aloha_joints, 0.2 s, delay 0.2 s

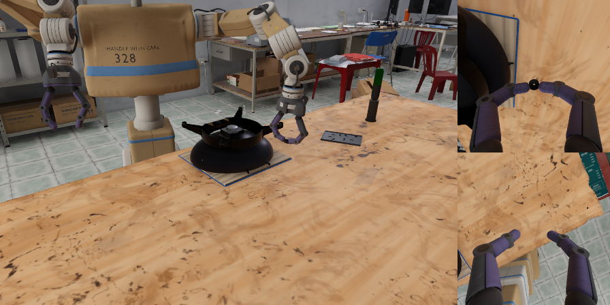R joints 130 26 -121 110 -67 8 -90, 458 -239 221, 33 -6 -94, -18 -98 0, 46, tips 0 -31 146, 0 31 147. L joints 104 26 -128 48 -68 32 -32, 519 376 106, 2 -7 -100, 84 54 -2, 13, tips 0 16 129, 0 -14 130. Torso joints 453. Base. Camera 1396 -82 542, -86 27 -43, 30 95 0
[1.811, 0.450, -2.229, 0.844, -1.195, 0.563, -0.557, 0.10, 0.000, 0.016, 0.129, 0.000, -0.014, 0.130, 2.275, 0.457, -2.119, 1.919, -1.162, 0.132, -1.569, 0.36, 0.000, -0.031, 0.146, 0.000, 0.031, 0.147, 0.453, 0.000, 0.000, 0.000]

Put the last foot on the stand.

[1.877, 0.326, -2.190, 0.959, -1.206, 0.556, -0.630, 0.09, 0.000, 0.016, 0.129, 0.000, -0.013, 0.130, 2.276, 0.458, -2.119, 1.919, -1.162, 0.132, -1.569, 0.36, 0.000, -0.031, 0.146, 0.000, 0.031, 0.147, 0.453, 0.000, 0.000, 0.000]
